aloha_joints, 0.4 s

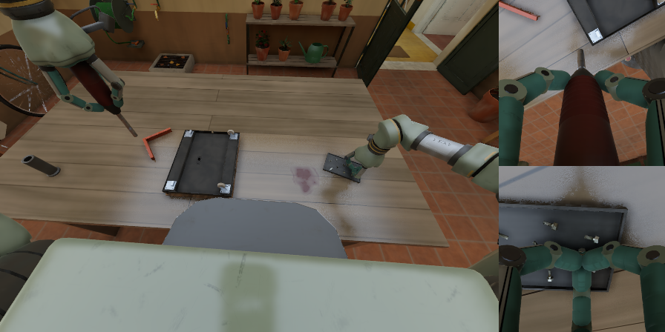R joints 68 60 -88 90 -126 86 -34, 478 -405 765, 0 0 -100, -76 -65 0, 0, tips 0 -8 131, 7 4 131, -7 4 130. L joints 134 62 -109 112 -109 127 -87, 391 341 1132, 0 0 -100, -1 -100 0, 26, tips 0 22 145, 18 -10 145, -18 -10 144. Torso joints 347. Base. Camera 95 5 1367, 53 4 -85, 7 -100 0
[2.340, 1.084, -1.899, 1.947, -1.904, 2.216, -1.521, 0.19, 0.000, 0.022, 0.145, 0.018, -0.010, 0.145, -0.018, -0.010, 0.144, 1.186, 1.049, -1.545, 1.571, -2.204, 1.493, -0.592, 0.00, 0.000, -0.008, 0.131, 0.007, 0.004, 0.131, -0.007, 0.004, 0.130, 0.347, 0.000, 0.000, 0.000]

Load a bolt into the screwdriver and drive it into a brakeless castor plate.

[2.342, 1.083, -1.899, 1.945, -1.904, 2.218, -1.522, 0.08, 0.002, -0.002, 0.133, -0.008, 0.010, 0.125, 0.004, 0.001, 0.131, 1.225, 1.066, -1.545, 1.602, -2.203, 1.539, -0.602, 0.00, 0.000, -0.007, 0.130, 0.005, 0.003, 0.129, -0.006, 0.004, 0.130, 0.347, 0.000, 0.000, 0.000]
